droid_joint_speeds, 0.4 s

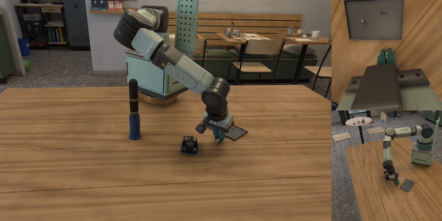R joints -26 86 59 91 -59 53 -81, 142 428 18, -39 -1 -92, -2 100 0, 8. Camera 868 742 508, -70 -55 -45, -63 77 3

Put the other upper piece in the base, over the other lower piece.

[0.00, 0.00, 0.00, 0.00, 0.00, 0.00, 0.00, 1.00]
